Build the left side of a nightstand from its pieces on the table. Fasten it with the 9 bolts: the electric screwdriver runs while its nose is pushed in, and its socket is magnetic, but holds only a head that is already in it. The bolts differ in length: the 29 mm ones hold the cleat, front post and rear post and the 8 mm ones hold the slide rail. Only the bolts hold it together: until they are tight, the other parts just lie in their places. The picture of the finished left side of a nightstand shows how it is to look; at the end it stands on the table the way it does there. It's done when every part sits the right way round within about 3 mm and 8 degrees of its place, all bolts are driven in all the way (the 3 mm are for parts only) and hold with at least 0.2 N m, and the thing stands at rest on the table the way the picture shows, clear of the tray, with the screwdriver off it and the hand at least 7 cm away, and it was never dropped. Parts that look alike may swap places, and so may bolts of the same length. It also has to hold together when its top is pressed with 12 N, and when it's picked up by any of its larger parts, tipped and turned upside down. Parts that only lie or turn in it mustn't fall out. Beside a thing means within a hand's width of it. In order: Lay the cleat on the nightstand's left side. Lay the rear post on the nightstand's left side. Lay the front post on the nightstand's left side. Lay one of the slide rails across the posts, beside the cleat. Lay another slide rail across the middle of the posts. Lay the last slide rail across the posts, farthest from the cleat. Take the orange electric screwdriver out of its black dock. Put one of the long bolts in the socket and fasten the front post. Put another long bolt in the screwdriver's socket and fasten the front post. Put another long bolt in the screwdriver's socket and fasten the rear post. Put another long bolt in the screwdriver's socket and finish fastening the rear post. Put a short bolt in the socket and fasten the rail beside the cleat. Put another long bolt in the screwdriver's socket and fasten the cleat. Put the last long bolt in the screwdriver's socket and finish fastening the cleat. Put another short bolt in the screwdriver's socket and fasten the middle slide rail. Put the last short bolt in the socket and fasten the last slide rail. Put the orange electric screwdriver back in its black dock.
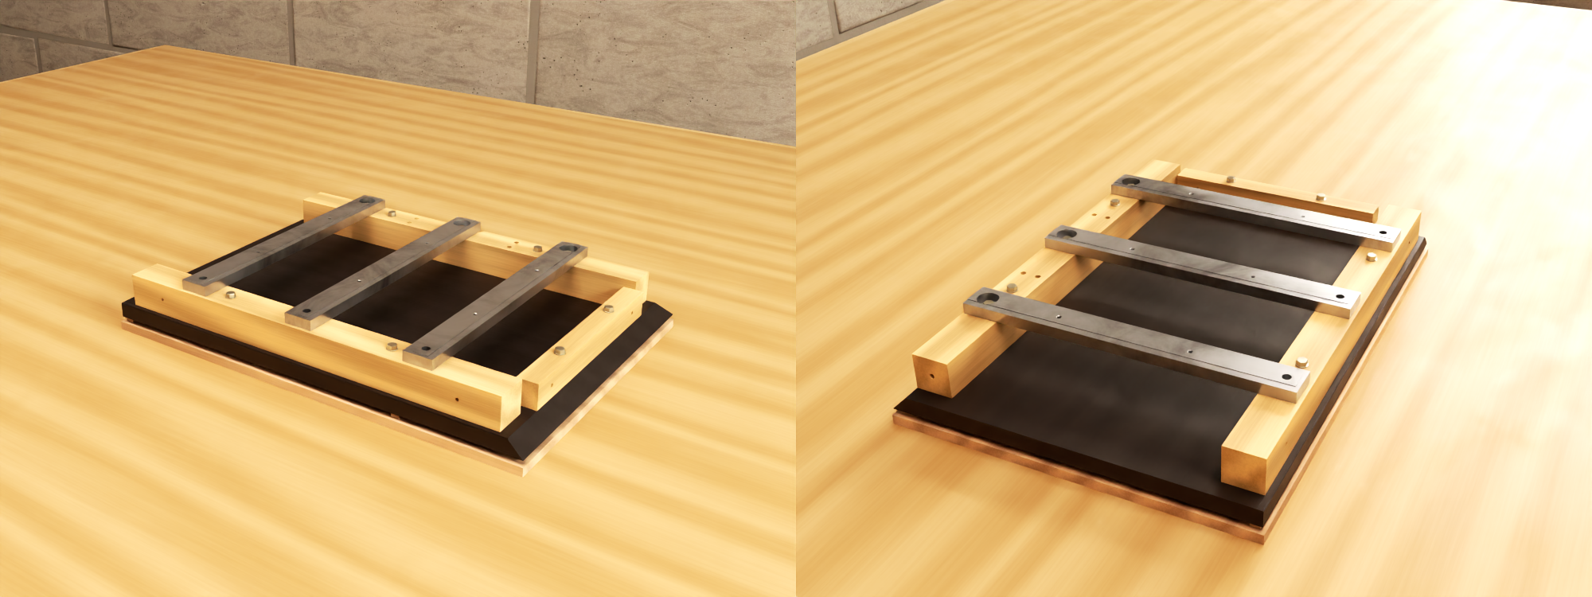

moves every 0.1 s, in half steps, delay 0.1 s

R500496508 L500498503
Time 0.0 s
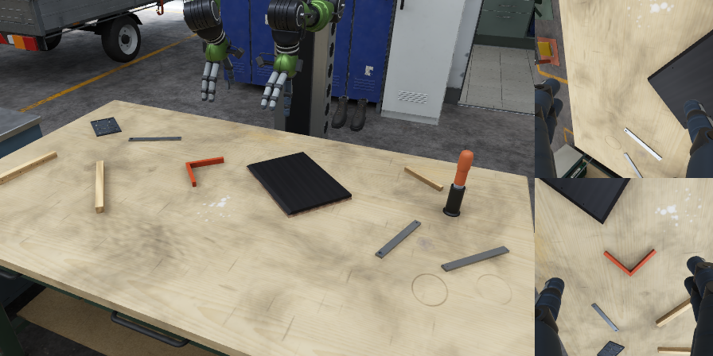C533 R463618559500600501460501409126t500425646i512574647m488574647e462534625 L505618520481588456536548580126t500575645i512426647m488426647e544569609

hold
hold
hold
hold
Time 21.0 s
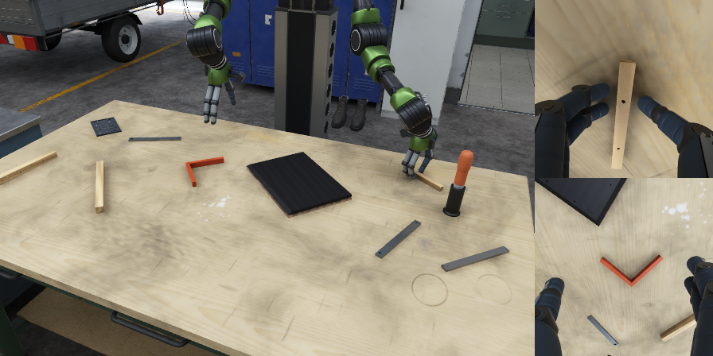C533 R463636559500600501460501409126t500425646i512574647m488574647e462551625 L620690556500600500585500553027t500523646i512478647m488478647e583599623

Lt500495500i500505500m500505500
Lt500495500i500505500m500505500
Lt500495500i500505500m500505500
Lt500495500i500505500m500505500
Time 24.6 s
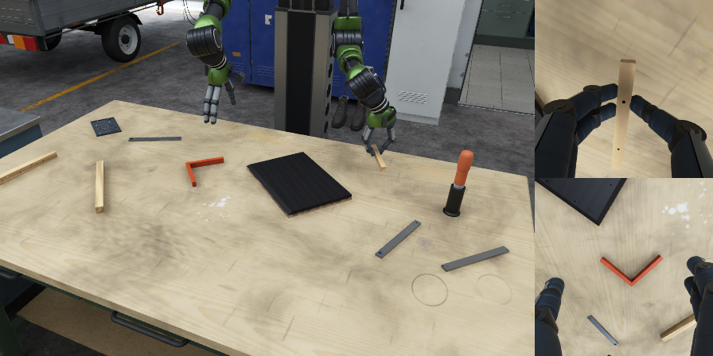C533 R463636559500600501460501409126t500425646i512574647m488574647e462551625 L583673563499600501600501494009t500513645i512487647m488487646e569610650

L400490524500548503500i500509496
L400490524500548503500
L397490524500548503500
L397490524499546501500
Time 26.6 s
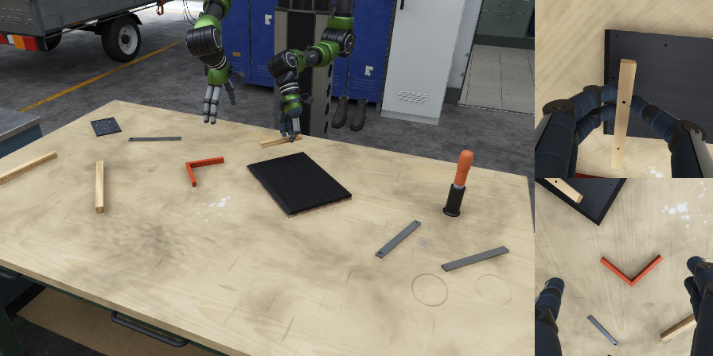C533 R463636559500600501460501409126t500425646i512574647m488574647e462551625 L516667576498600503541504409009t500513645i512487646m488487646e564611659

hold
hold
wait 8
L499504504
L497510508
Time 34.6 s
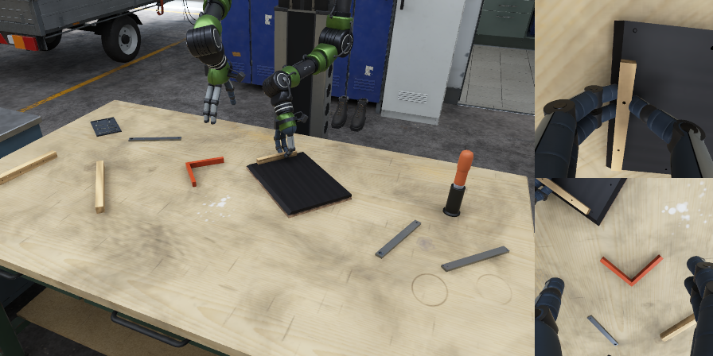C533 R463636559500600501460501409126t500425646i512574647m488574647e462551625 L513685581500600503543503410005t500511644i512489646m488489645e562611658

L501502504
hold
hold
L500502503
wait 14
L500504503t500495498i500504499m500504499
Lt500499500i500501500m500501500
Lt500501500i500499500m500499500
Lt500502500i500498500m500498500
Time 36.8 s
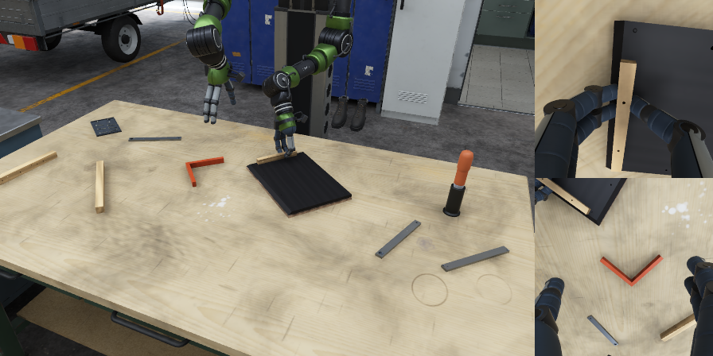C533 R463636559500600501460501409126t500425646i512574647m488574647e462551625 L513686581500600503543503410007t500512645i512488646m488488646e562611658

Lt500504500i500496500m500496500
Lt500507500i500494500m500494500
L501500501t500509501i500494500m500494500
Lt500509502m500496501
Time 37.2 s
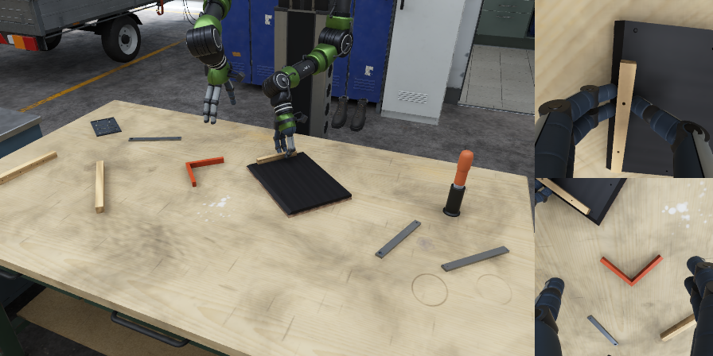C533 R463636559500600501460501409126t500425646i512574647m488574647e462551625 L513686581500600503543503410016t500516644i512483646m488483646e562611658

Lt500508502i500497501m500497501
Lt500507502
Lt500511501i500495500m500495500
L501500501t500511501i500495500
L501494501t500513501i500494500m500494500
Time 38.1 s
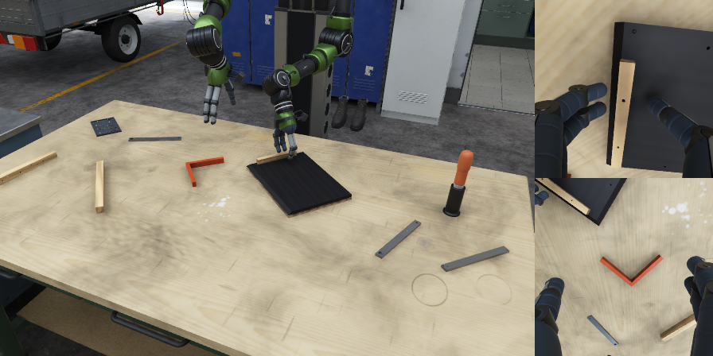C533 R463636559500600501460501409126t500425646i512574647m488574647e462551625 L513682581500600503543503410046t500536646i512473646m488473647e563611659

L501434501
L501446501t500496500
L501466501
hold
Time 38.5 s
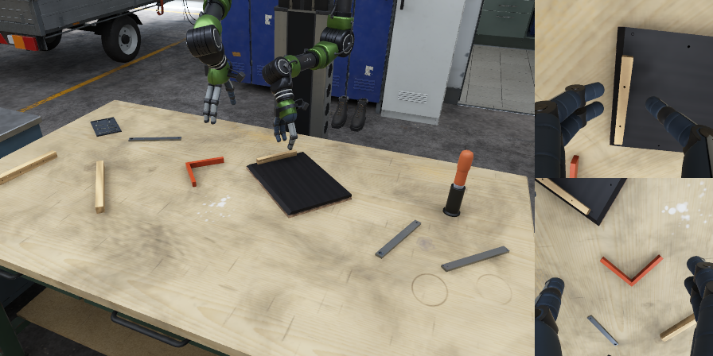C533 R463635559500600501460501409126t500425646i512574647m488574647e462551625 L514672581500600503543503410043t500531646i512471646m488471647e563611660

L499492501
hold
hold
hold
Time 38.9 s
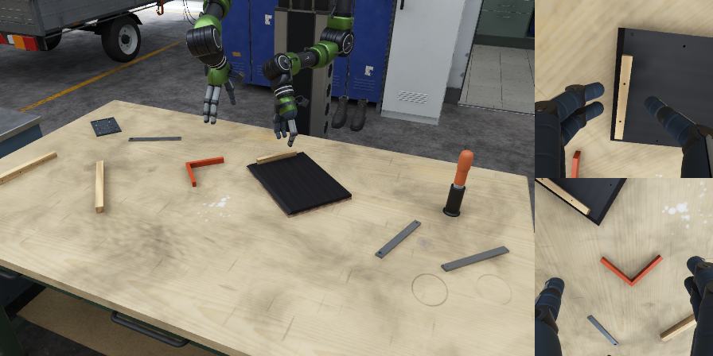C533 R463636559500600501460501409126t500425646i512574647m488574647e462551625 L513671581500600503543503410043t500531646i512471646m488471647e563611660

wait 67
R494496503496498499500 L499494499499498501500
R486496497493494496500 L497488494499496504500
R470496487486488494500 L493474487496492510500
R455496478477484492500 L489462480494488517500
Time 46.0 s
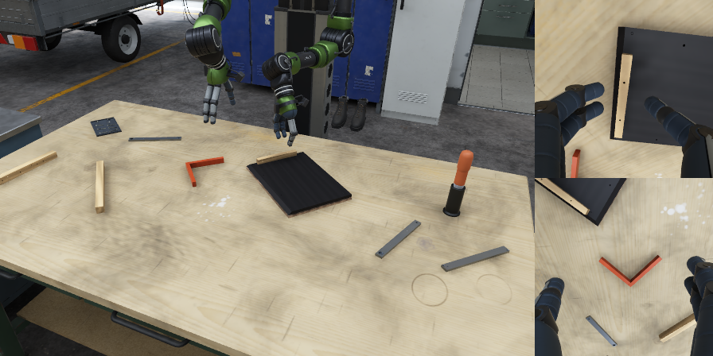C533 R462636559502600499461500408126t500425646i512574647m488574647e461553626 L513670580499600503544503410043t500531646i512471646m488471647e563611659

R439494471472478489500 L483448472493482521500
R429492466467472487500 L480438466490480524500
R422488465465468490500 L477432463490478527500
R419488471466466492500 L477430463490478527500
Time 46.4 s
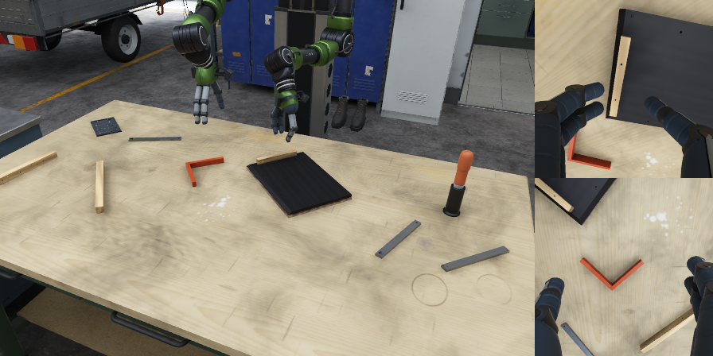C533 R453635553509598484472487405126t500425646i512574647m488574647e455558629 L510662575487599498552505415043t500531646i512471646m488471647e563611658

R415486475466464494500 L479430462490478527500
R414484479467464496500 L480430463490478527500
R412484486467462499500 L479430462490478527500
R411482490469462500500 L479432462490478527500
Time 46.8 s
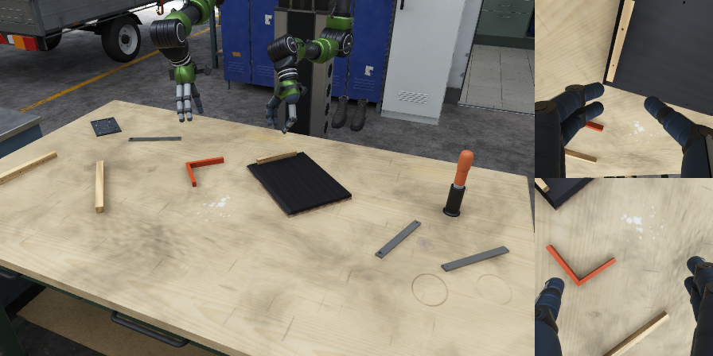C533 R439633547517594469490470405126t500425646i512574647m488574647e448561632 L506651569473596491561509421043t500531646i512471646m488471647e562611656

R409480498472460503500 L477432460489478528500
R407478503473458507500 L479432462489478528500
R404480512475458509500 L477432463489478528500
R402480519476458510500 L479432462490476527500
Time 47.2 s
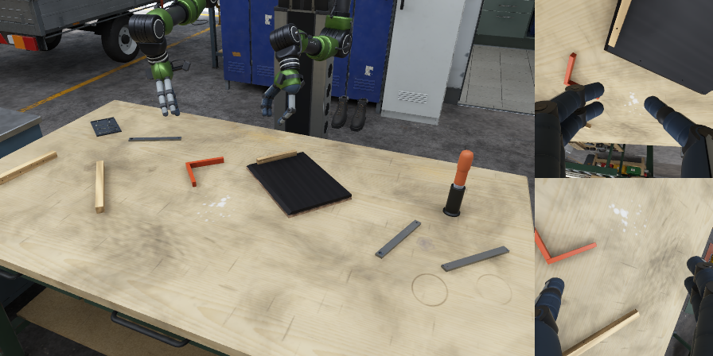C533 R425630546524588459512456411126t500425646i512574647m488574647e441564635 L502641562461590481568515428043t500531646i512471646m488471647e560610654

R403480524480456511500 L477432460490476527500
R403482530483456514500 L476432462490478527500
R401482534485456516500 L477432463490478527500
R400484541487456518500 L479434465490480527500
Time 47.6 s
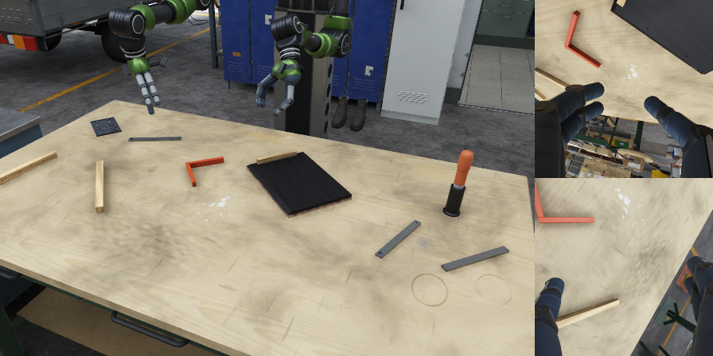C533 R409627549530585456535447422126t500425646i512574647m488574647e435566640 L498630555451582471574522437043t500531646i512471646m488471647e558609650

R397484547489456520500 L484444470492482523500
R397484553492456523500 L489456477493486518500
R397484558494456523500 L491470486496490513500
R396486563497458525500
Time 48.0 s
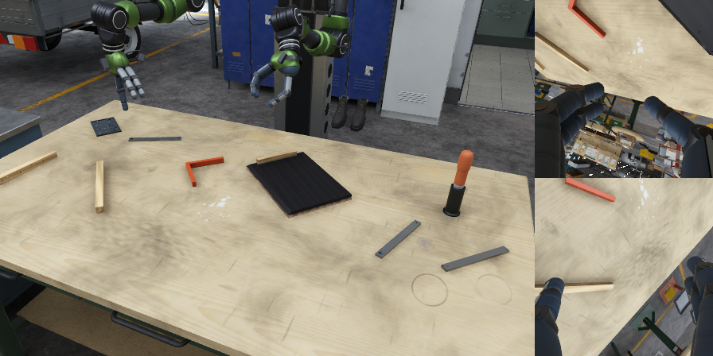C533 R392625556531585458558448437126t500425646i512574647m488574647e428568644 L495621550445574462577528443043t500531646i512471646m488471647e557609648

R396486568500458525500
R396486574503458525500
R397486578506460525500
R399486582509460528500 L501498501
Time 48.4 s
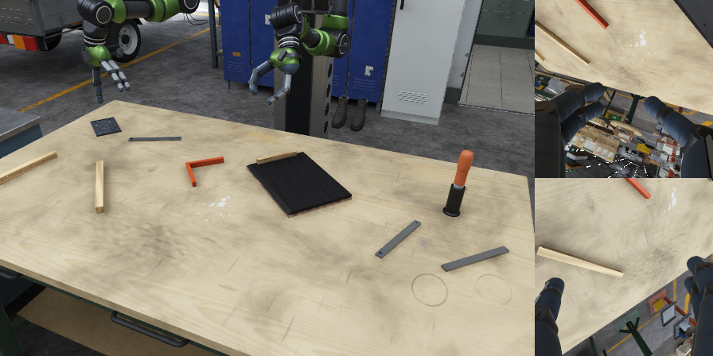C533 R375623567529589465577457454126t500425646i512574647m488574647e423570649 L495620550444573461577530444043t500531646i512471646m488471647e557608647

R401484585511462528500
R404482588513464527500
R406478589516466527500
R404478591516466527500
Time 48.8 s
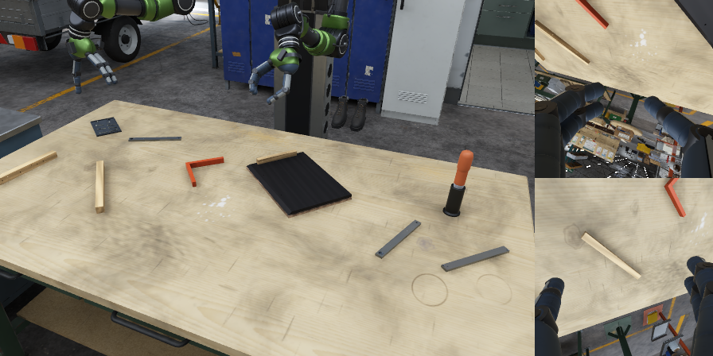C533 R359621580522595476591471470126t500425646i512574647m488574647e419572655 L495620550444573461577530444043t500531646i512471646m488471647e557608647

R407478594518468527500
R408478595521470527500
R414476592523472525500
R423476587523476523500
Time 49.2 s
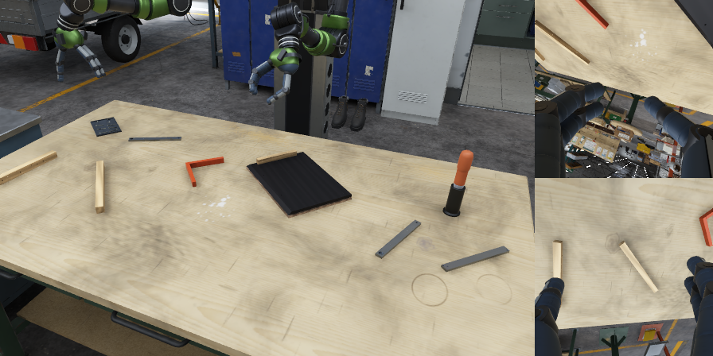C533 R343618595511599489598487485126t500425646i512574647m488574647e415574660 L494620550444573461577530444043t500531646i512471646m488471647e557608647

R439478572518480518500
R456484555514486514500
R475490534
hold
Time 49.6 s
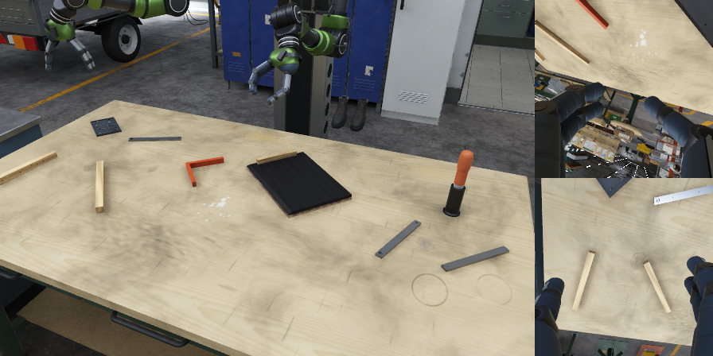C533 R333615606502600499600498495126t500425646i512574647m488574647e413575663 L494620550444573461577530444043t500531646i512471646m488471647e557608647

hold
hold
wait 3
L501500501
R503504503 L501506501
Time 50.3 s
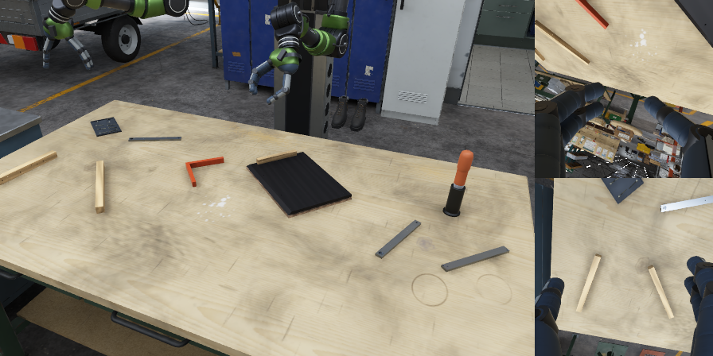C533 R332615608501600500600499495126t500425646i512574647m488574647e413575663 L494620550444573461577530444043t500531646i512471646m488471647e557608647

R503514503e499514499 L501516501e499516499
R503528503e499528499 L504530501e499532499
R504542501e497544497 L504544501e497548497
R503554500e499556496 L503554500e497558497
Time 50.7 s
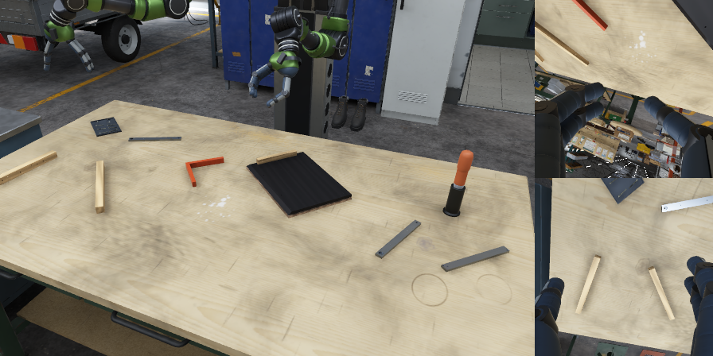C533 R332619608501600500600499495126t500425646i512574647m488574647e413579663 L494624550444573461577530444043t500531646i512471646m488471647e557612647

R503564500e499566496 L503566500e497568497
R503574500e497576497 L501576501e497578497
R504584501e497586497 L503586503e497590497
R503590503e497596497 L503592503e497600494
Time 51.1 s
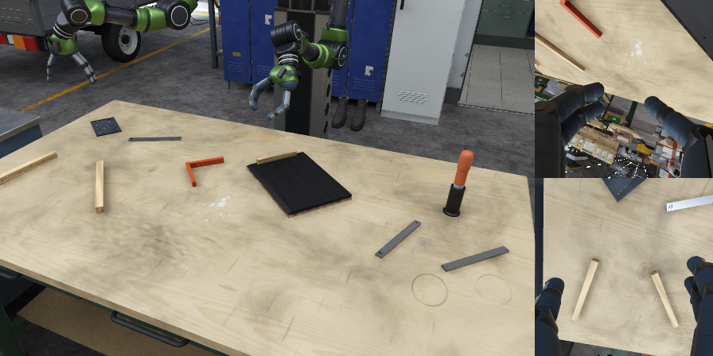C533 R332631608501600500600499495126t500425646i512574647m488574647e413589663 L494636550444573461577530444043t500531646i512471646m488471647e557622648

R501594501e496606496 L504594501e496612493
R500594500e493614493 L503596500e493622490
R500594500e491620492 L503596500e491632486
R503592500501500499500e490628490 L501594501e490640484
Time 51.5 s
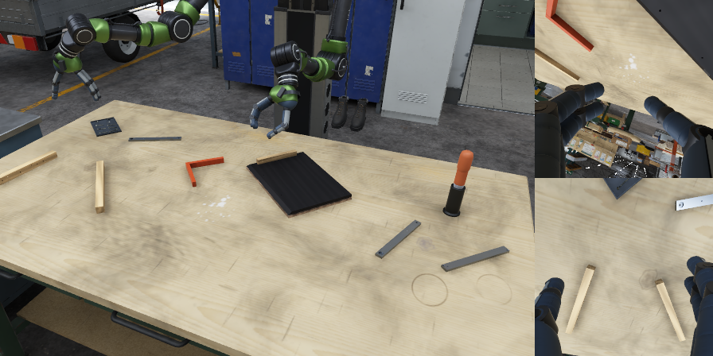C533 R332646608500600499600500496126t500425646i512574647m488574647e414601664 L494651550444573461577530444043t500531646i512471646m488471647e558633649

R503588500e489630489 L503590503e487646482
R501580499e486630486 L503582503e486650480
R499570499e484626485 L503572503e484648476
R499558499e483620483 L504562501e483642475
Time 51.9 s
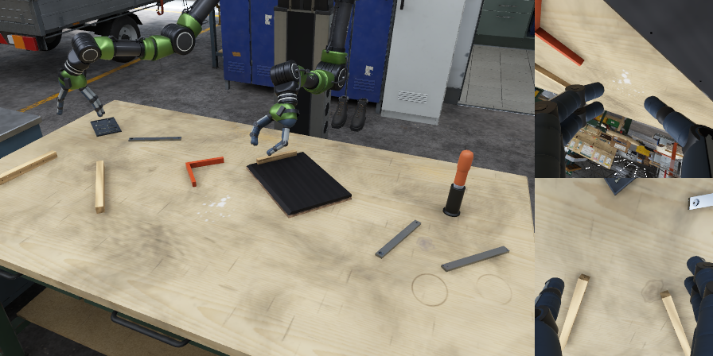C533 R332660608499600499600500496126t500425646i512574647m488574647e415612665 L494665550444573461577530444043t500531646i512471646m488471647e559643650

R499546499e483610483 L504548501e483634475
R499532499e482596482 L503534500e483620475
R499518499e483578483 L501520501e483602475
Re484562485 Le484582476
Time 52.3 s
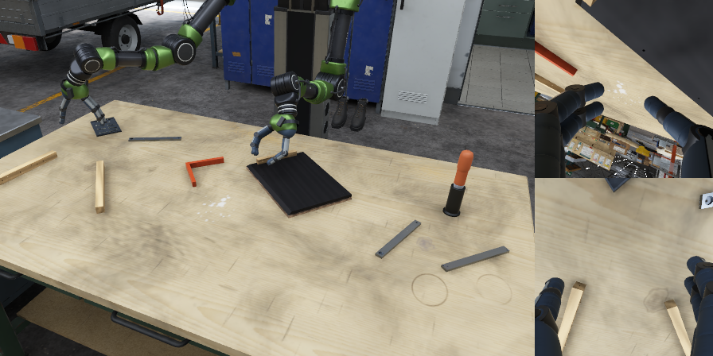C533 R332667608500600499600500496126t500425646i512574647m488574647e415621665 L495672550444573461577530444043t500531646i512471646m488471647e558653650

Re486546486 Le486564480
hold
hold
hold
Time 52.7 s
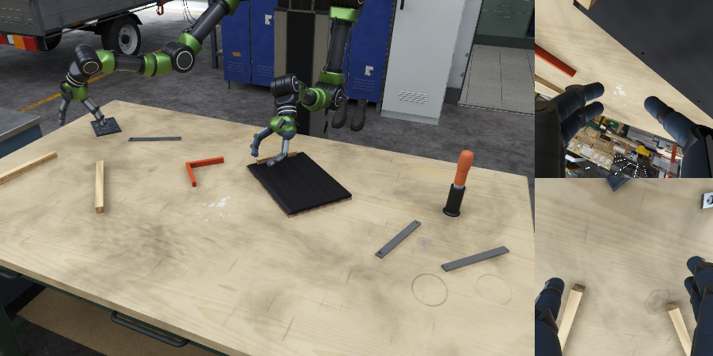C533 R332667608501600500600499496126t500425646i512574647m488574647e413626663 L494672550444573461577530444043t500531646i512471646m488471647e557660647

hold
hold
B500500501
B499496511
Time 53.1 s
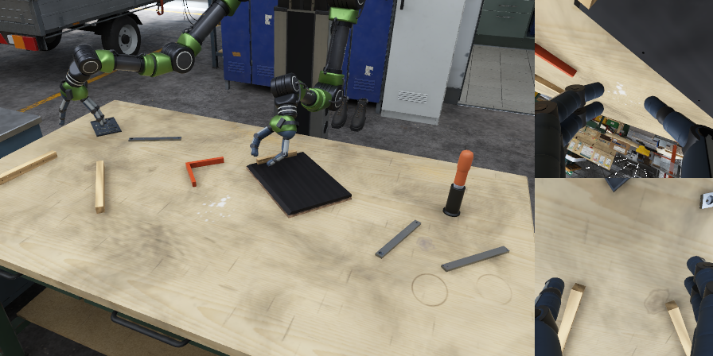C533 R332667608501600500600499496126t500425646i512574647m488574647e413626663 L495672550444573461577530444043t500531646i512471646m488471647e557660647

B498489528
B497482544
B496479551
B496481547
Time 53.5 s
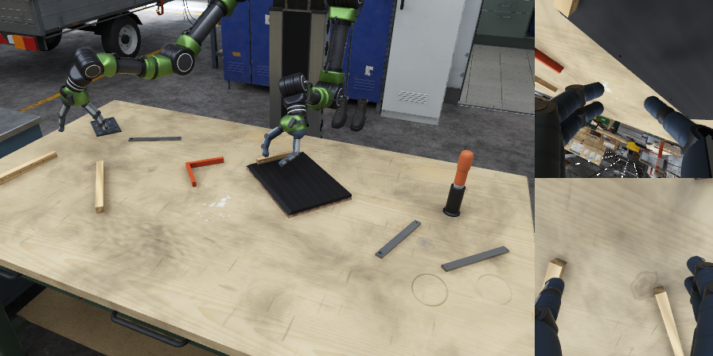C533 R339667589501600500600499507126t500425646i512574647m488574647e414626654 L508672551449573455583530453043t500531646i512471646m488471647e558660655

B497487534
B499494517
B498495515
B496490528
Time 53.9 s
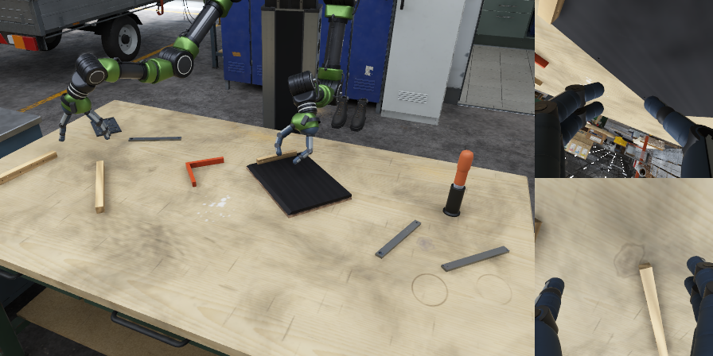C533 R345667578501600500599499515126t500425646i512574647m488574647e415626648 L516672552452573451586530459043t500531646i512471646m488471647e558660660

B494483544
B493480550
B493482546
B495487532
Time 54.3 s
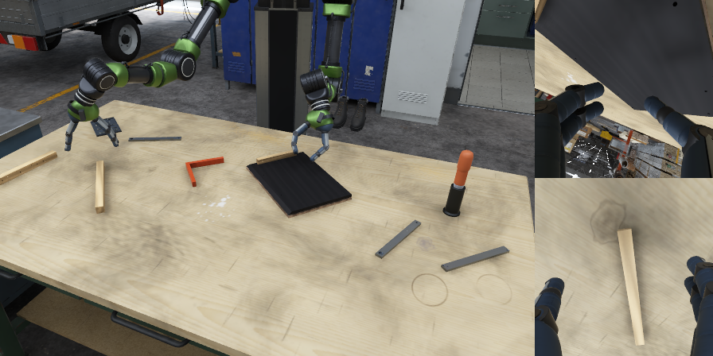C533 R358667560501600500596499528126t500425646i512574647m488574647e418626639 L531672558459573445591529472043t500531646i512471646m488471647e559660670

B498495514
hold
hold
hold
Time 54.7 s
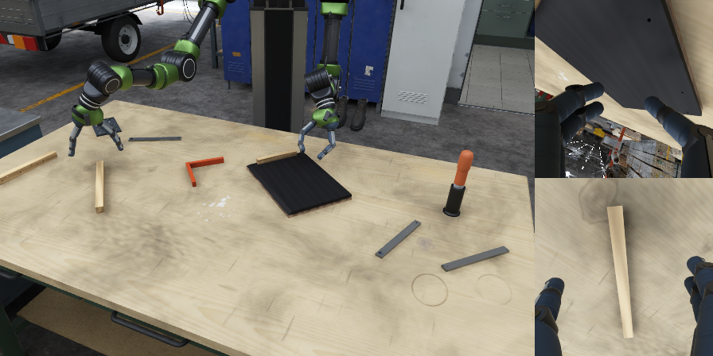C533 R362667557501600500595499530126t500425646i512574647m488574647e419626637 L534672558460573444592530474043t500531646i512471646m488471647e559660672

hold
hold
hold
hold
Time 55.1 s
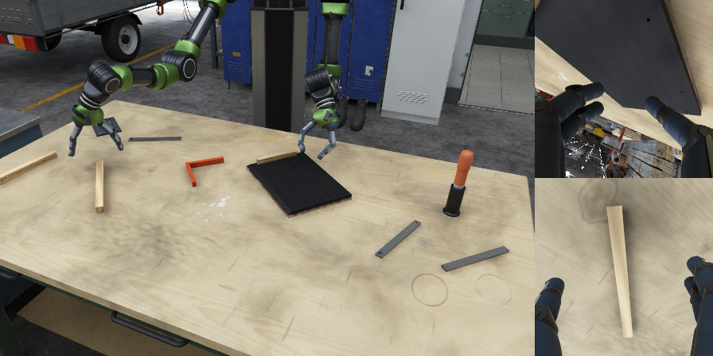C533 R361668557501600500595499530126t500425646i512574647m488574647e418626637 L534672559461573444592530474043t500531646i512471646m488471647e559660672

hold
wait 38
Rt500503500i500497500m500497500
R501500501t500506502i500496501m500496501
R501504501t500513504i500490503m500490503
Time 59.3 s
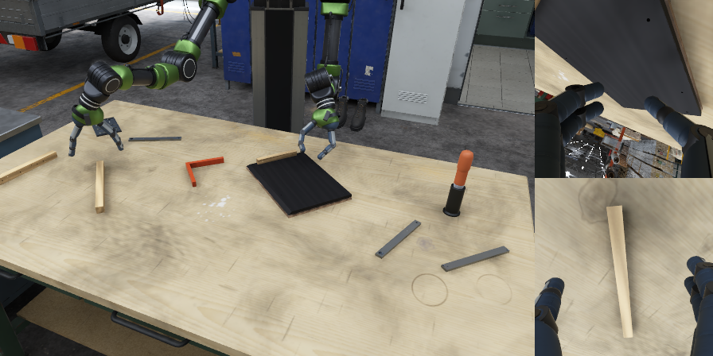C533 R361667557501600500595499530126t500427646i512572647m488572647e418626637 L534672559461573444592530474043t500531646i512471646m488471647e559660672

R501512499t500521505i500484504m500484504
R500518497t500521504i500484504m500484504
R501524496t500517502i500487502m500487502
R501530496t500509499i500492500m500492500
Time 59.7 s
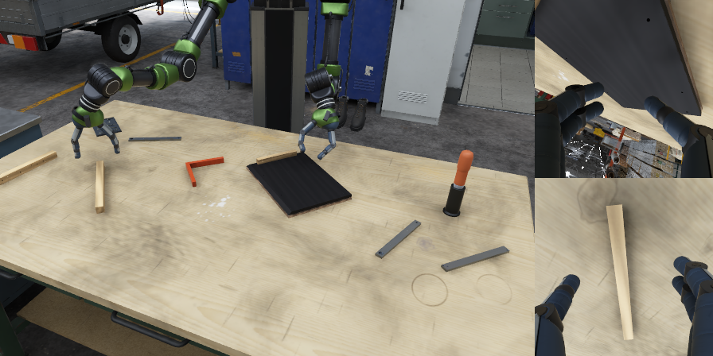C533 R361670557501600501595499530092t500448651i512557651m488557651e418626637 L534672559461573444592530474043t500531646i512471646m488471647e559660672

R500532494499500501500t500507499i500493500m500493500
R500532494t500504498i500496499m500496499
R500530494499502501500t500506498i500494499m500494499
R499532496t500505498i500495498m500495498
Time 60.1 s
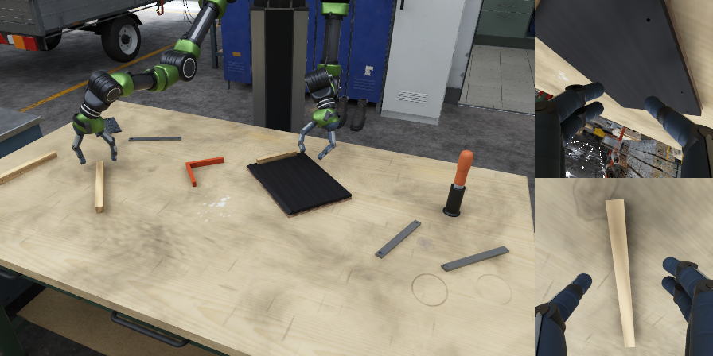C533 R361675555501600500595499530075t500457650i512549651m488549651e418626637 L534672559461573444592530474043t500531646i512471646m488471647e559660672

R499534496t500508497i500492498m500492498
R499536496t500510496i500489497m500489497
R499538499t500519493i500480495m500480495
R500540500t500523492i500476494m500476494
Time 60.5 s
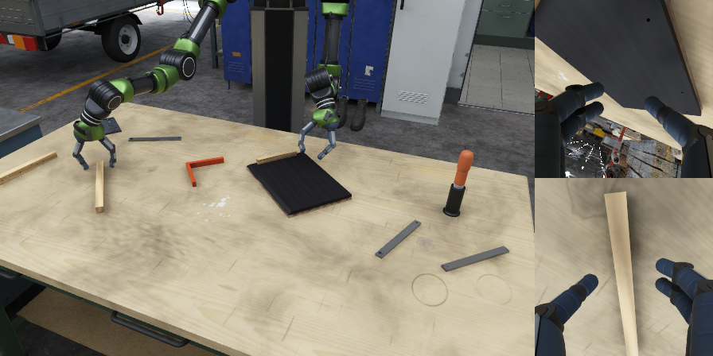C533 R360681554501600500596499529054t500467646i512538648m488538648e418624636 L534672559461573444592530474043t500531646i512471646m488471647e559660672

R501540501t500522493i500478495m500478495
R501536501t500491503i500503501m500503501
R503528503i500510503m500510503
R503520503t500482505i500513503m500513503
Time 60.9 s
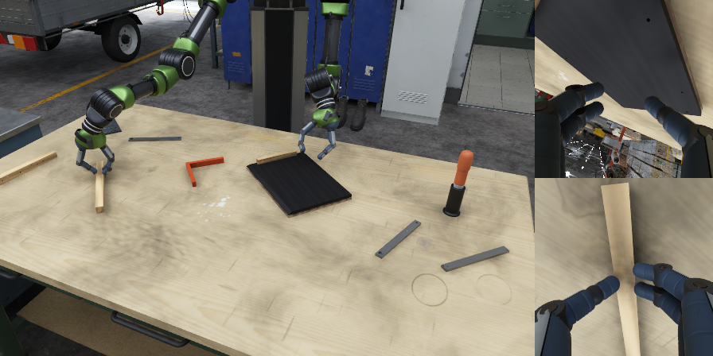C533 R360688554500600500596500529023t500481642i512521644m488521644e418623635 L534672559461573444592530474043t500531646i512471646m488471647e559660672

R503512503t500492502i500506501m500506501
R501504501t500498501
hold
hold
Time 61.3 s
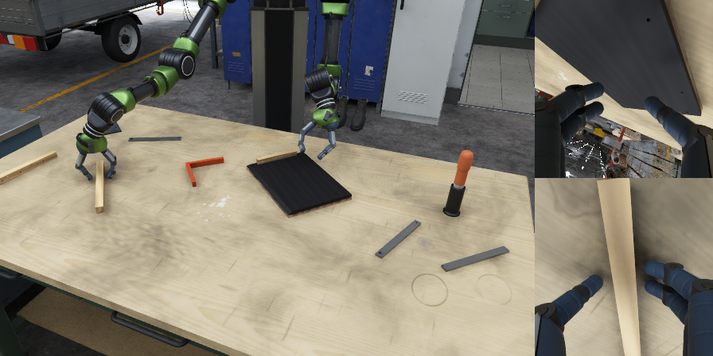C533 R360690554500600500596500529045t500468646i512530646m488530646e418623635 L534672559461573444592530474043t500531646i512471646m488471647e559660672

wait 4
Rt500501499
Rt500506499i500496500m500496500
Rt500505500
Ri500496500m500496500
Rt500504500i500496500m500496500
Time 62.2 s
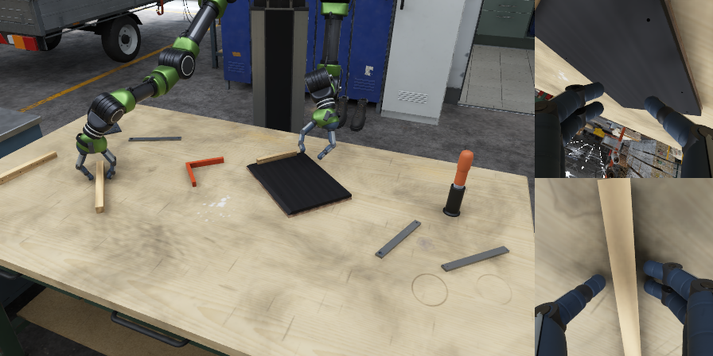C533 R360690554500600500596500529036t500474645i512527646m488527646e418623635 L534672559461573444592530474043t500531646i512471646m488471647e559660672

Rt500505500i500496500m500496500
Rt500505500i500496500m500496500
Rt500505500i500496500m500496500
Rt500505500i500496500m500496500
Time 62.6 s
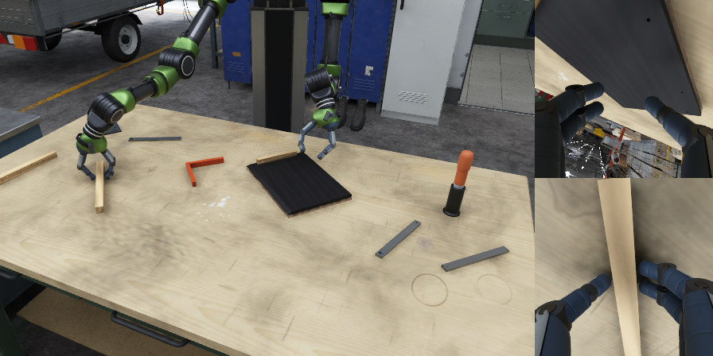C533 R360690554500600500596500529027t500479645i512522646m488522646e418623635 L534672559461573444592530474043t500531646i512471646m488471647e559660672

Rt500505500i500496500m500496500
Rt500505500i500496500m500496500
Rt500502500i500496500m500496500
Ri500499500m500499500
Rt500510496i500493498m500493498
Rt500519491i500487495m500487495
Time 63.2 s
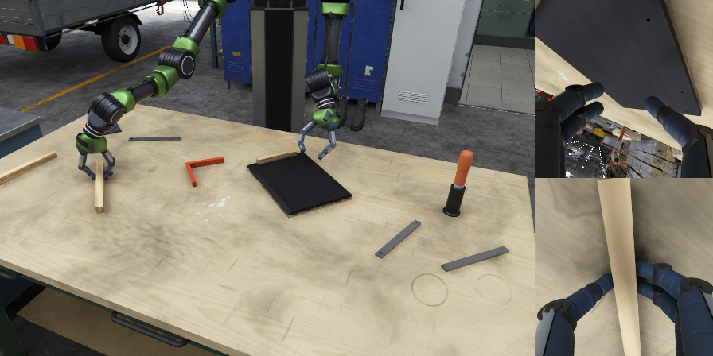C533 R360690554500600500596500529019t500483646i512519647m488519647e418623635 L534672559461573444592530474043t500531646i512471646m488471647e559660672

Rt500523488i500483493m500483493
Rt500521490i500483493m500483493
Ri500482493m500482493
hold
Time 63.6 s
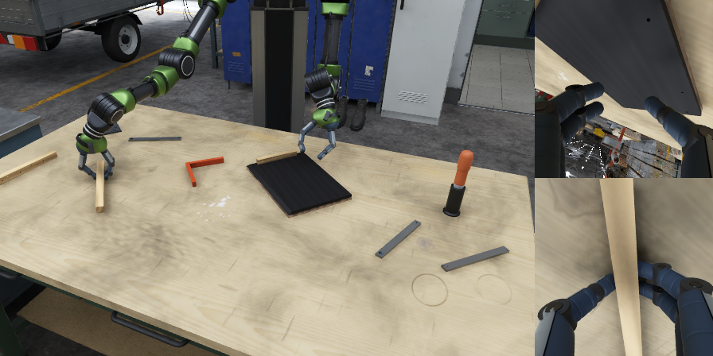C533 R360690554500600500596500529016t500486644i512519646m488519646e418623635 L534672559461573444592530474043t500531646i512471646m488471647e559660672

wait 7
Rm500481493
hold
L501498501
R503488503 L500496500499498504500
R503478503 L496494499497496508500t500501500i500499500m500499500
R503464503 L491490494499492516500
R504450501i500481492 L486486492497488523500i500498500m500498500
R506438500499502499500m500481492 L483480489496486527500
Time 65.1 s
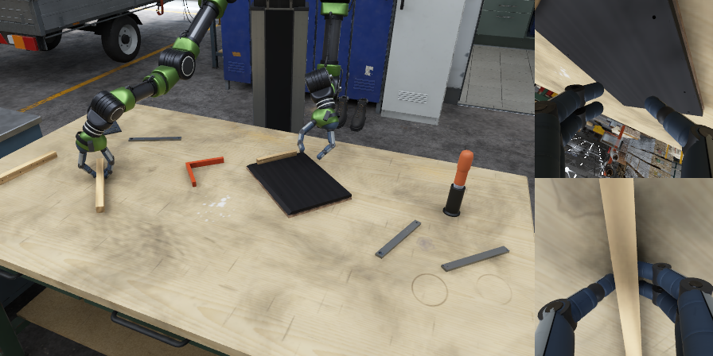C533 R360687554500600500596500529016t500486644i512519646m488519646e418624635 L533671558458570442591534476044t500531646i512470646m488470647e559660671

R511432497499504496500t500519491 L482478487494484531500t500502500i500498500m500498500
R520432491499510490500i500482493 L483476486496482533500
R531436486497518483500 L483476486497482534500t500502500i500498500m500498500
R542442477494524477500 L483474486497482534500
